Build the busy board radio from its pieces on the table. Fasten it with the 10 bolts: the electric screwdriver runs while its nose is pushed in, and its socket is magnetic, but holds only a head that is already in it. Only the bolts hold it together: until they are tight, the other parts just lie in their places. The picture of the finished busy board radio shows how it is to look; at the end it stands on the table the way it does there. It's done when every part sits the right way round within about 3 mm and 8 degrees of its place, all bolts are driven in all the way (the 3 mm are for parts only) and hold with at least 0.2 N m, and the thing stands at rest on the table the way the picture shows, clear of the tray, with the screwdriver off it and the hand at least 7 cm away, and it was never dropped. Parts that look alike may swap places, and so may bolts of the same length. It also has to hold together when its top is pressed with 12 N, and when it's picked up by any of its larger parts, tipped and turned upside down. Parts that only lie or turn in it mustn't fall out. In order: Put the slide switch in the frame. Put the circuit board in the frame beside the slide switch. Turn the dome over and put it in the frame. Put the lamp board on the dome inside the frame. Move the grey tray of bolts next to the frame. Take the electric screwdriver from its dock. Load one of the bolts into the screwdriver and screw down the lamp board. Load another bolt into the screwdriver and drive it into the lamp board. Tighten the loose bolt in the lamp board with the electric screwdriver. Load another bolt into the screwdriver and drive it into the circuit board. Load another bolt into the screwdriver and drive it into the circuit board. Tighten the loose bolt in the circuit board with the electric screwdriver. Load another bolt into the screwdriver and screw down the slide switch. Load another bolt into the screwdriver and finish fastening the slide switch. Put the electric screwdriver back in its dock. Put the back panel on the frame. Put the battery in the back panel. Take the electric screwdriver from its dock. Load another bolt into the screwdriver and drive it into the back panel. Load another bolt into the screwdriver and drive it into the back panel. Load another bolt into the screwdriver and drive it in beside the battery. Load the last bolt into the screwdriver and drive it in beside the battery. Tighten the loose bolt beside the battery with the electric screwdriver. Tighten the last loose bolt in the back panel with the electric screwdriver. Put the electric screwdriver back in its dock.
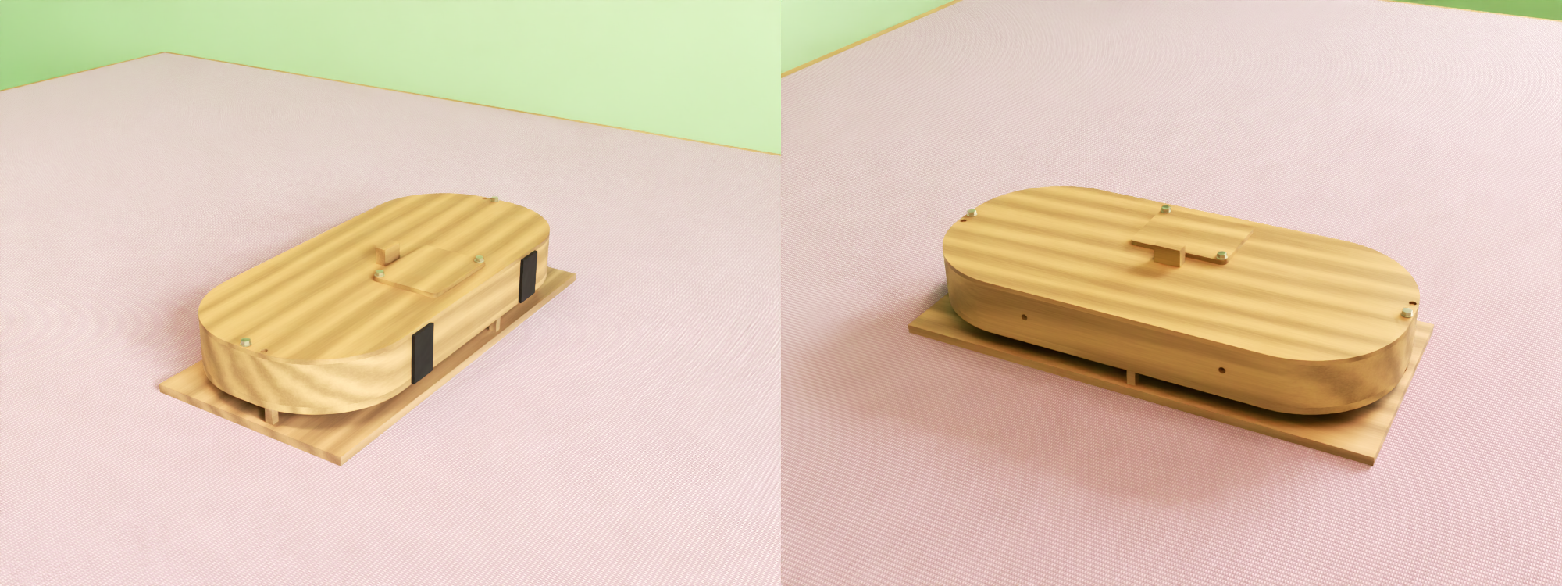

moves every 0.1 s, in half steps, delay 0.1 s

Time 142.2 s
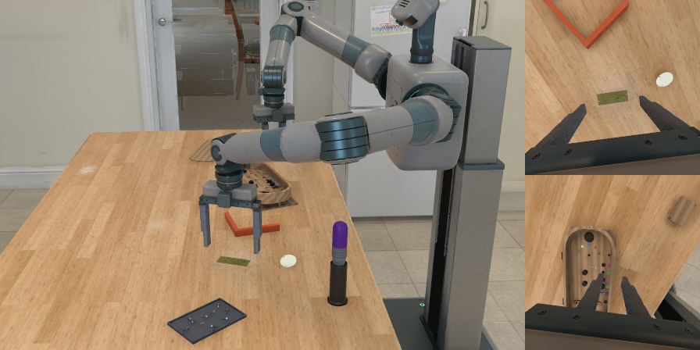C521 R510675748500600499596501529042e534572823 L479690611501600500595499469124e541598558

R509496638503510499504e601572613
R507498637503512499500
R505502636502512501505
R502506637502512501500
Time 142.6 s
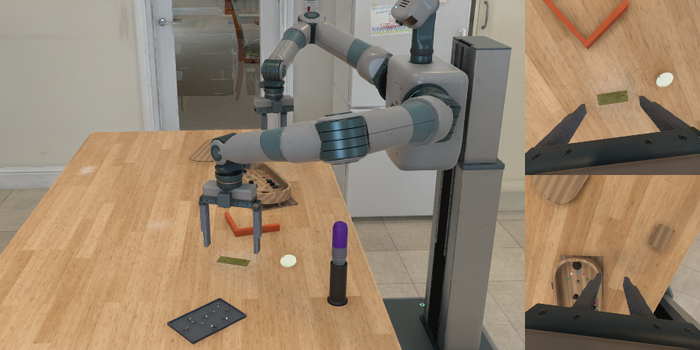C521 R511674771500600499597500524051e552583843 L479690611501600500595499469124e541598558

R501508639502510501505
R501512639503510499500e596570557
R504516638503510499505
R504518638503512499500
